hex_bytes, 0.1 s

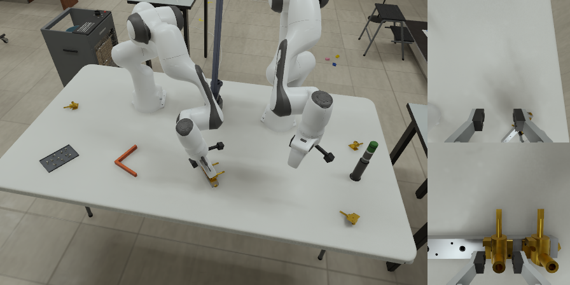R -16 1030 858, 28 95 14, 45 0 -89, 34. L 346 865 760, -3 100 -2, -58 -3 -81, 38. Camera 1075, 1 72 70, 100 -2 0

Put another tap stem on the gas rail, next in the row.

8287F17378088037E691A8CC72C7BB7D77F5741878
